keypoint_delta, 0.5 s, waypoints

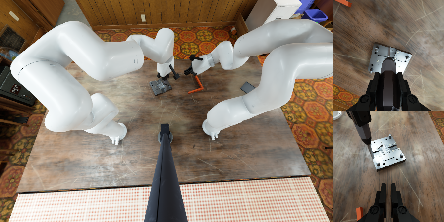R 152 632 543, -77 64 -4, -5 0 100, 8. L -7 588 473, -1 100 3, -73 1 -68, 29. Camera 782, 0 93 36, 100 0 0

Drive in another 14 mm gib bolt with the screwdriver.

R500500500500500495500500504 L499506498521500520479501481
